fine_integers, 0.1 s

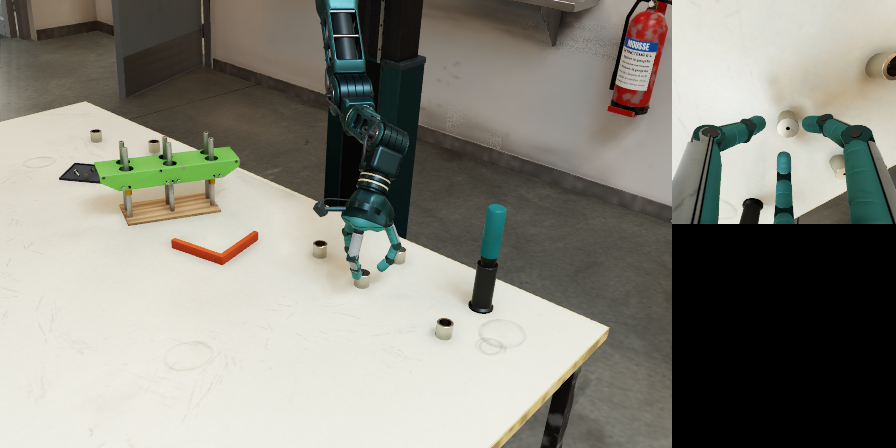R 420 413 811, 0 0 -100, -97 -26 0, 50, tips 0 -34 153, 29 17 152, -29 17 152. Base. Camera 1461 1189 1572, -69 -56 -46, -65 76 5
42011,41315,81132,24913,-19090,-32,5027,0,-3359,15295,2888,1667,15224,-2890,1668,15223,0,0,0

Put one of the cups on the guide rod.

41947,41112,80920,24913,-19089,-32,5041,0,-3366,15293,2848,1652,15294,-2850,1653,15294,0,0,0
